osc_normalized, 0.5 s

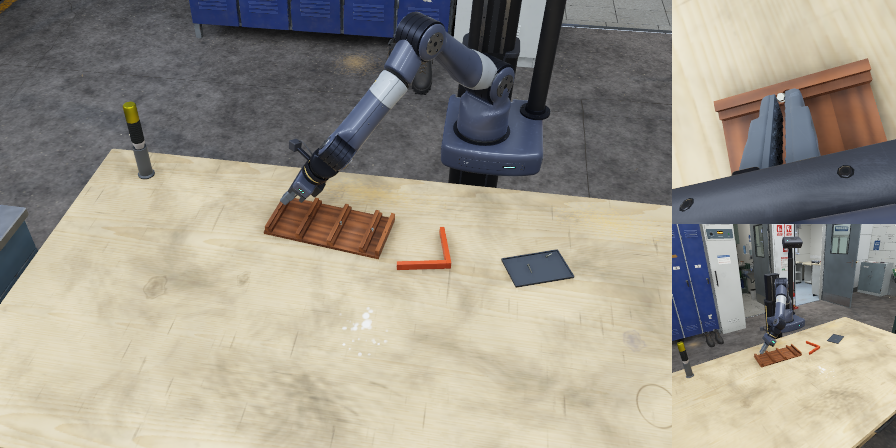R 481 -480 71, -8 -62 -78, -99 13 -1, 6. Base. Camera 1846 -49 1256, -73 -16 -67, -20 98 -2

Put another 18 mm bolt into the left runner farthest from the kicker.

[-0.010, -0.046, -0.115, -0.023, 0.011, -0.004, 1.00, 0.000, 0.000, 0.000]
